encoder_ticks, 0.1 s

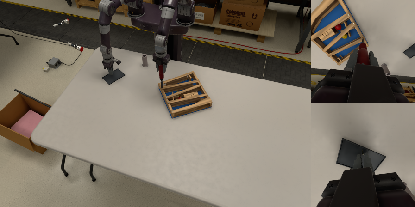R joints 12 54 24 89 0 14 74, 442 -270 30, 0 0 -100, -100 -7 0, 10. L joints -5 33 15 89 0 41 0, 505 149 229, 3 -1 -100, -9 -100 0, 34. Torso joints 752. Base. Camera 1620 533 1372, -58 -23 -78, -32 95 -4
2184,2660,2319,3056,2045,2204,2894,10,1992,2427,2215,3063,2051,2514,2044,34,752,0,0,2048

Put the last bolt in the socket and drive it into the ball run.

2176,2679,2324,3045,2050,2189,2896,10,1991,2418,2213,3067,2048,2518,2047,25,752,0,0,2048
